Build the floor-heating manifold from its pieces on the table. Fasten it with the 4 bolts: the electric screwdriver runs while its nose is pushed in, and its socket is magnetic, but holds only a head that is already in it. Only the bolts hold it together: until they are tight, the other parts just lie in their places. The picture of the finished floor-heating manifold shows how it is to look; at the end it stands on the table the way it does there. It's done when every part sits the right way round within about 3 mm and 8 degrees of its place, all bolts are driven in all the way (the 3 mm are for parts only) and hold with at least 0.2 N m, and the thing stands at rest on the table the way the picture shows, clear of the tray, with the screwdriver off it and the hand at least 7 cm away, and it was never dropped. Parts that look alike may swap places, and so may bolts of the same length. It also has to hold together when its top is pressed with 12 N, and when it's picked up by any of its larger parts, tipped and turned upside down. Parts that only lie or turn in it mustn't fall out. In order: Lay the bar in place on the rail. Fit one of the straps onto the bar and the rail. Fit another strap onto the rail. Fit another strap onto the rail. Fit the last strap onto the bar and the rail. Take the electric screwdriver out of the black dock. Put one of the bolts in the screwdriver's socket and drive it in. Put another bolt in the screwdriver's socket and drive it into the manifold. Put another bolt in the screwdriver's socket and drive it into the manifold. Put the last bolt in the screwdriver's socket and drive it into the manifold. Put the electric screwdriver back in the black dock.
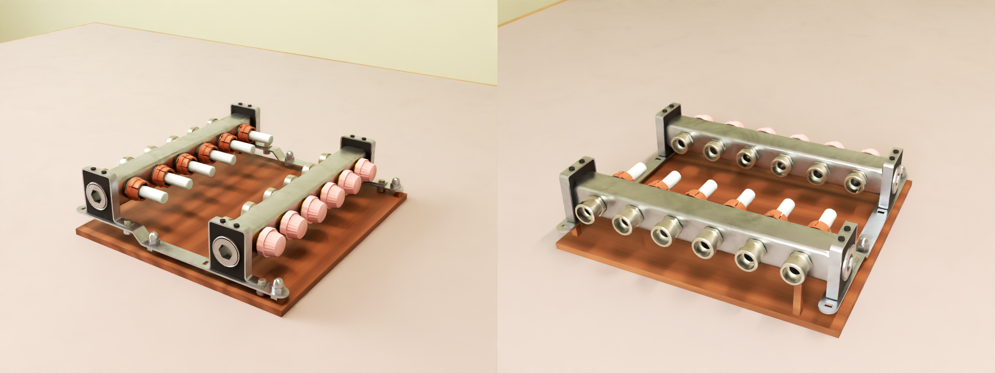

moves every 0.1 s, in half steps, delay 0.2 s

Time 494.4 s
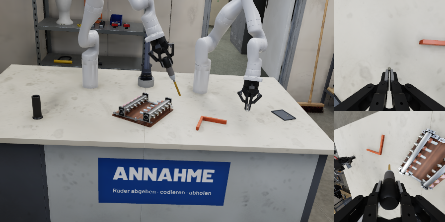C525 R508636670542591502409542503031e422535720 L610686666494597475403500526002e605542725

L431498488487536507500
L429500490489534509500
L431498491489534509500
L428498494489534509500
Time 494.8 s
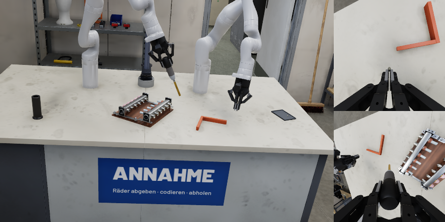C525 R508636670542591502409542503031e422535720 L597685664485594471412500547002e609543728

L426498498492534509500
L425498499492534509500
L428498499490536510500
L428498502492536511500
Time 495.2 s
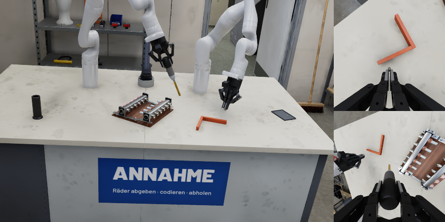C525 R508636670542591502409542503031e422535720 L580685663471591470428500570002e617548728

L428496502493534513500
L428494505493534513500
L428494508494534511500
L427494512494534511500
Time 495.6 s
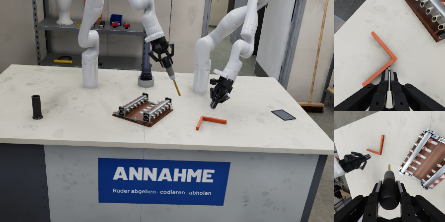C525 R508636670542591502409542503031e422535720 L565684663457586474448500586002e625555725

L425496514496536513500
L424496521496536513500
L424494524496534513500
L427494526499532513500
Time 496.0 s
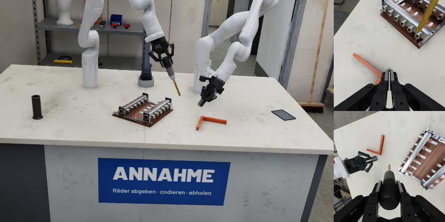C525 R508636670542591502409542503031e422535720 L552683666446582482469500595002e629560721

L438496523499526510500
L458498517499518507500
L475500512500512506500
L490500504
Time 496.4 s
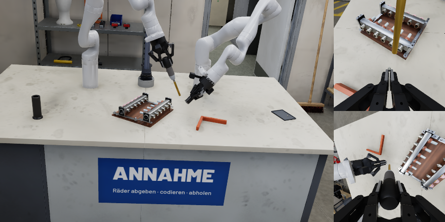C525 R508636670542591502409542503031e422535720 L536682671436577495493500600002e631568711

hold
hold
hold
hold
hold
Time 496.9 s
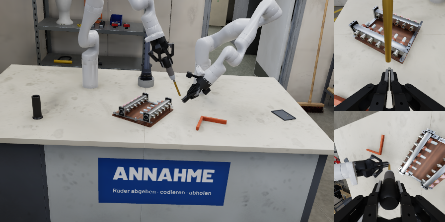C525 R508636670542591502409542503031e422535720 L534682672435576498496500600002e632570710

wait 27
R501502501
R503506503
R506512503
R509514503
R510514501
R509512503
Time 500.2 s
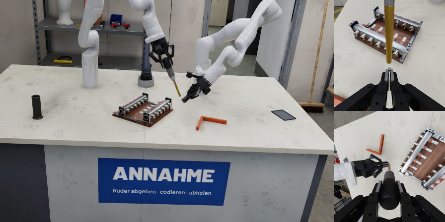C525 R509638671542591502409542503031e422535720 L534682672435576498496500600002e632570711

R506510500 L500498500
R503508500
hold
R500502500
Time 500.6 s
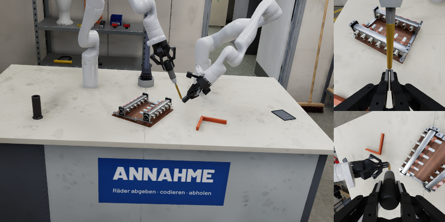C525 R511641671542591502409542503031e424536719 L534682672434576498496500600002e632570711

hold
hold
hold
hold
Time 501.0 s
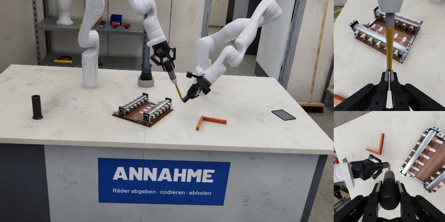C525 R511641671542591502409542503031e424536719 L534682672435576498496500600002e632570711

hold
hold
hold
R499498501503506500500
R499500501510518501500
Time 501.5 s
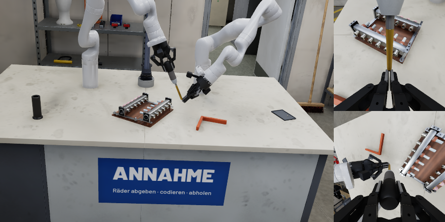C525 R511642671542591502409542503031e424536718 L534682672435576498496500600002e632570711

R500500500513528501500
R500500500514530503500
R500500500514530503500
R500500500514530503500
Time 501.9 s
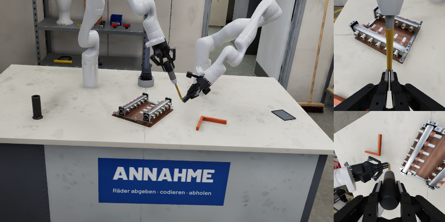C525 R511642671543590503410542515031e425536719 L534682672435576498496500600002e632570711

R499500501514530503500
R499500501516530501500
R499500501516528501500
R501498501514528503500
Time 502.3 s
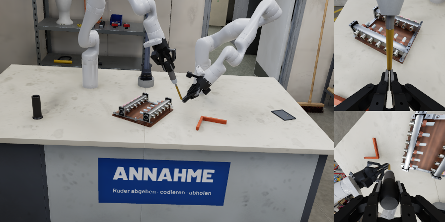C525 R511642671542591502416538539031e426536720 L534682672435576498496500600002e632570711

R501500501509518503500
R500502500501500501500
R500502500497492500500
hold
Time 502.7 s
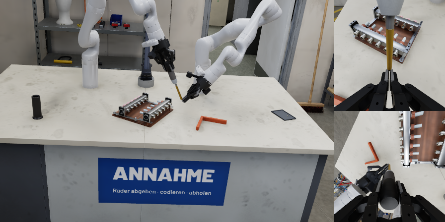C525 R511642671542591502425534557031e427536721 L534682672435576498496500600002e632570711

R501502501
R501500501500498500500
hold
hold
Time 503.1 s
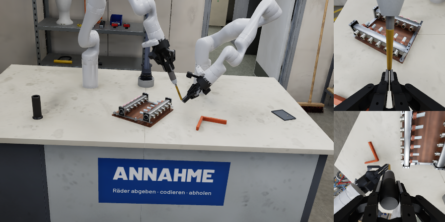C525 R511642671542591502423535554031e427536721 L534682672435576498496500600002e632570711

hold
hold
hold
L499500499500500500495
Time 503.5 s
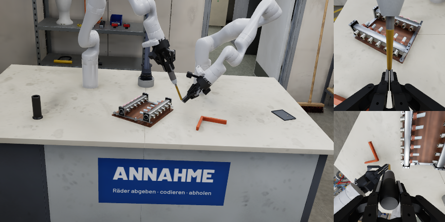C525 R511642671542591502423534554031e427536721 L534682672435576498496500600001e632569711

hold
hold
hold
R501500499
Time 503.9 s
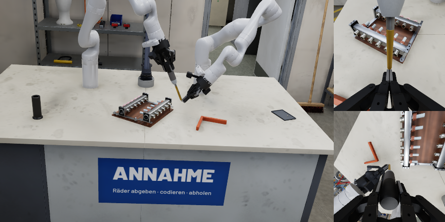C525 R511642671542591502423534554031e427536721 L534682672435576498496500600000e631569710

hold
hold
R501498501
hold
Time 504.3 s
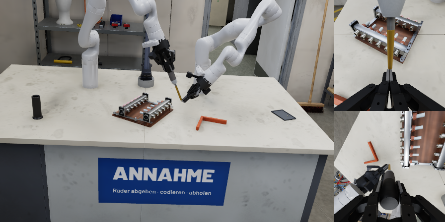C525 R511642671542591503423534554031e427536721 L534682672435576498496500600000e631569710

hold
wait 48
L500500500500500500514
hold
hold
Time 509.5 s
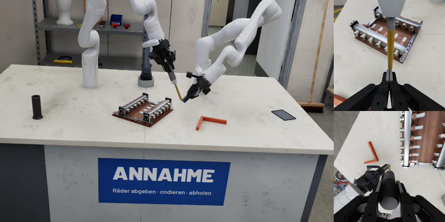C525 R511642671542591502423534554031e427536721 L534682672435576498496500600000e631569710

L499500501
hold
hold
hold
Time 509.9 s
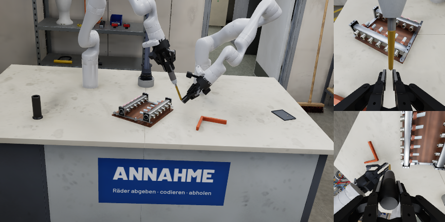C525 R511642671542591503423534554031e427536721 L534682672435576498496500600014e631569710

hold
R499496499 L506500500
R497494500 L516500501
R494488506500502503500 L528498500500498500500
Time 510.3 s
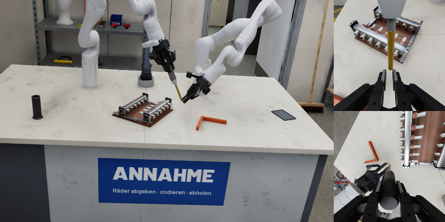C525 R511642671542591503423534554031e427536721 L534682672435576498496500600014e631569710

R492484514500504511500 L535488498
R492480526500508520500 L542482491499494499497
R491482535500512525500e530500538 L544484478500484497500
R492482543500514528500 L541492467501476496500
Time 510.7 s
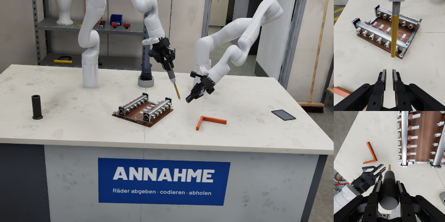C525 R510640673537593502422530555031e427536722 L540680672435576497495500600014e634569715

R493484544500514531500 L541500461501470493500
R493486541500514531500 L543504461503466491500
R491492538502512530500 L543504467503464491500
R492502534503510525500 L543500470503464491500
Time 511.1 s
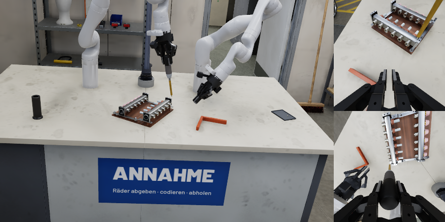C525 R508637681518598500424514563031e434536730 L549679665440578485477500597011e634565721

R496522524502508518500 L545500474503464491500
R500538514502504510500 L545502474503464491500
R499546504501502504500 L542504480504464493500
R497544500 L542504480504464493500
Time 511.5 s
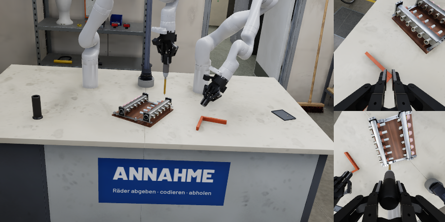C525 R507639688502600500427501568031e442539732 L558680659450582473452500588011e628558724

R497532500 L544502481504464493500
R500516500 L542502483504464493500
L542502483506464494500
L542504485507464493500
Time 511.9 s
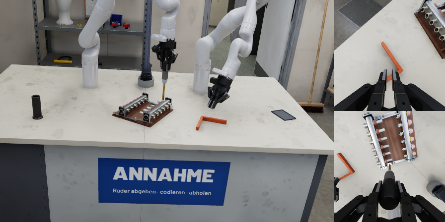C525 R506647688501600501427500569031e445541730 L567680654462585464431500572011e621551725

L542502485507464493500
L539502488506464494500
L541502490507464496500
L541504492507464496500
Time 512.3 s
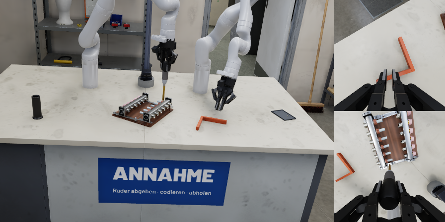C525 R506647688501600501427500569031e445541730 L577681651477589460413500549011e608545723

L542502491507464496500
L542504494508464497500
L541502492508464497500
L541502495508464497500
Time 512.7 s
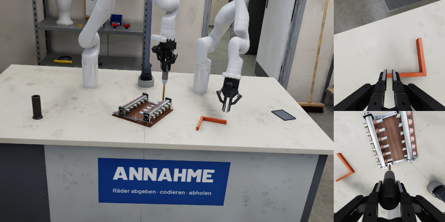C525 R506647688501600501427500569031e445541730 L585682649489591460403499525011e598541719

L540498494508464497500
L540500497510464498500
L540502497510464498500
L541504498508464500500
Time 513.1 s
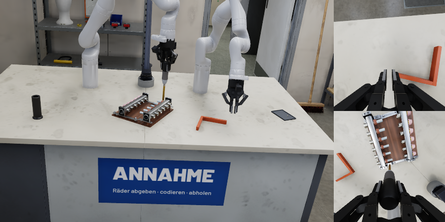C525 R506647688501600501427500569031e445541730 L594682648500593464400499498011e586540715

L540504500508466500500
L540502500508466500500
L538502501508464500500
L538504504509464503500e460514467
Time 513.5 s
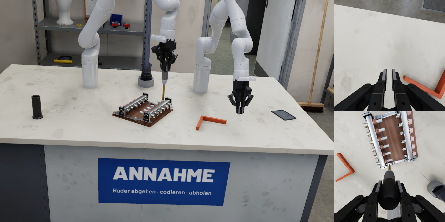C525 R506647688501600501427500569031e445541730 L601683647507595470403499476011e580540711

L538504504509464503500
L540502502509464503500
L538502504509464503500
L540504505507464504500
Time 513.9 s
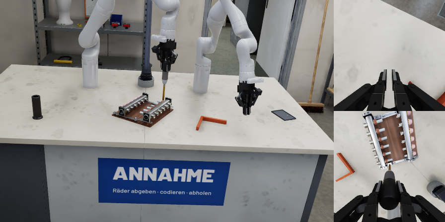C525 R506647688501600501427500569031e445541730 L609683648511597478413499451011e573543704

L540502505507466504500
L538502507507466504500
L538502507506464506500
L538504509504464507500
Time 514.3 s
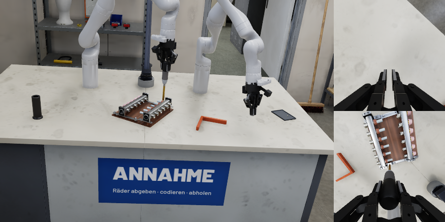C525 R506647688501600501427500569031e445541730 L618683649513598486428500431011e570547698

L540504511504464507500
L537504511504464507500
L537504511504464507500
L540504514504464507500
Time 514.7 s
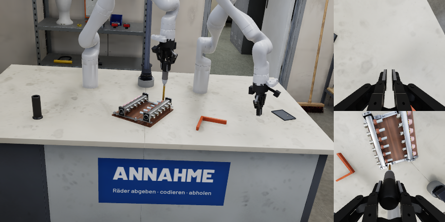C525 R506647688501600501427500569031e445541730 L625684650511599493449499414011e572551693

L540502514504466507500
L537502514503466508500
L538502515501464507500
L537504517500464508500
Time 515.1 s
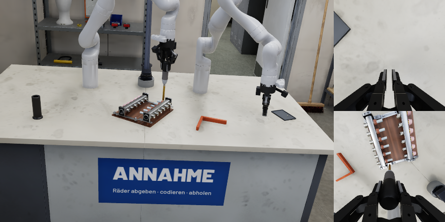C525 R506647688501600501427500569031e445541730 L633684653507600498473500404011e577555689

L536504515500464508500
L538504518500464508500
L537502517500466508500
L537502519500464508500
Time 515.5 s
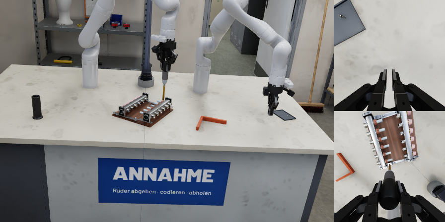C525 R506647688501600501427500569031e445541730 L641685656501600500499500400011e583559686

L537502519497464509500
L537504519497464509500
L537502522497464509500
L536502521496466507500
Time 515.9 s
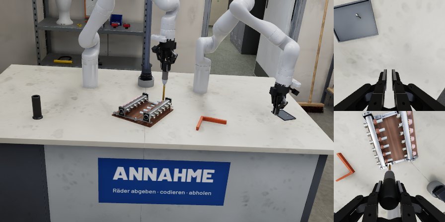C525 R506647688501600501427500569031e445541730 L650686661495600498528500404011e593564686

L536502524496466507500
L534504525496464507500
L536502529496464507500
L537502531494464506500
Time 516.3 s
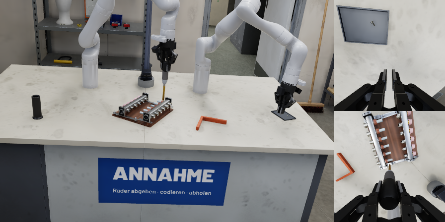C525 R506647688501600501427500569031e445541730 L657686665491599494549500413011e599565687

L537502531494464506500
L534504531494464506500
L536502538494464506500
L534502542494466506500
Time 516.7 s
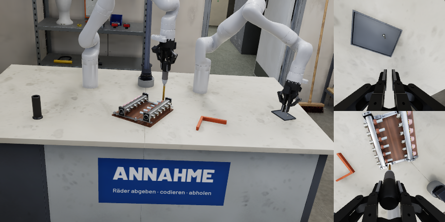C525 R506647688501600501427500569031e445541730 L665687671488599488570500429011e607567690

L532506545493468504500
L526512539494474503500
L519522527496482501500
L510526513499490501500
